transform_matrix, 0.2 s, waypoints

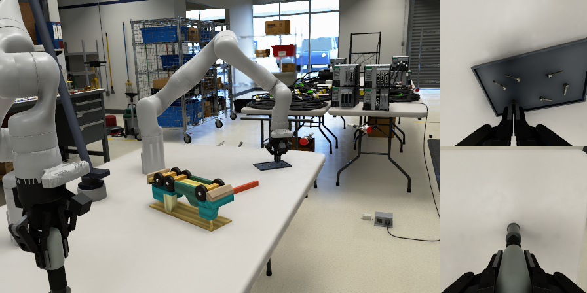R 451 -600 175, 0 0 -100, 0 -100 0, 35. L 533 610 30, -13 25 -96, -90 -44 1, 2. Camera 990 -1062 509, -39 89 -24, 92 39 -4
right matrix: 1.000 -0.001 0.001 0.451 -0.001 -1.000 0.003 -0.600 0.001 -0.003 -1.000 0.175; gripper: 0.035
left matrix: 0.418 -0.900 -0.125 0.533 -0.866 -0.437 0.245 0.610 -0.275 0.006 -0.961 0.030; gripper: 0.002

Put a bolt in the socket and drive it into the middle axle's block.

right matrix: 1.000 0.000 0.003 0.451 0.000 -1.000 0.002 -0.600 0.003 -0.002 -1.000 0.187; gripper: 0.025
left matrix: 0.418 -0.900 -0.127 0.533 -0.866 -0.436 0.245 0.610 -0.276 0.007 -0.961 0.040; gripper: 0.000
